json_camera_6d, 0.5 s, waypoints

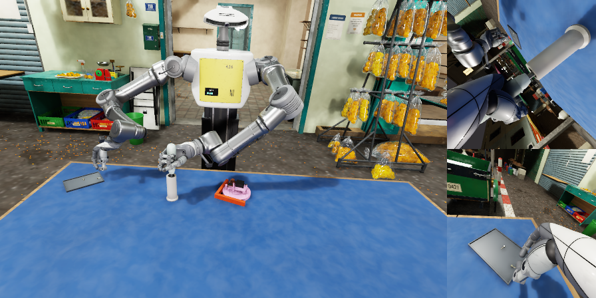R -559 91 1100, -20 97 15, -82 -25 52, 0, tips 18 39 122, 19 64 124, 7 47 80, -11 44 71. L -210 71 883, -29 45 -84, 95 5 -30, 0, tips 19 -52 133, 17 -66 134, 7 -43 80, -10 -39 76. Base. Camera 628, 5 -90 -43
{"right": {"position": [-0.559, 0.091, 1.100], "rotation": [-0.542, 0.023, -0.840, -0.817, -0.247, 0.521], "gripper": 0.000, "thumb": [0.018, 0.039, 0.122], "index": [0.019, 0.064, 0.124], "middle": [0.007, 0.047, 0.080], "ring": [-0.011, 0.044, 0.071]}, "left": {"position": [-0.210, 0.071, 0.883], "rotation": [0.088, 0.891, 0.445, 0.953, 0.055, -0.297], "gripper": 0.000, "thumb": [0.019, -0.052, 0.133], "index": [0.017, -0.066, 0.134], "middle": [0.007, -0.043, 0.080], "ring": [-0.010, -0.039, 0.076]}, "base": [0.000, 0.000, 0.000]}

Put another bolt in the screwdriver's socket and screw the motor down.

{"right": {"position": [-0.559, 0.091, 1.101], "rotation": [-0.542, 0.023, -0.840, -0.817, -0.247, 0.521], "gripper": 0.000, "thumb": [0.018, 0.039, 0.122], "index": [0.019, 0.063, 0.124], "middle": [0.007, 0.047, 0.080], "ring": [-0.011, 0.044, 0.071]}, "left": {"position": [-0.207, 0.002, 0.847], "rotation": [0.096, 0.888, 0.450, 0.952, 0.049, -0.301], "gripper": 0.000, "thumb": [0.019, -0.053, 0.132], "index": [0.017, -0.065, 0.133], "middle": [0.007, -0.043, 0.075], "ring": [-0.010, -0.042, 0.070]}, "base": [0.000, 0.000, 0.000]}
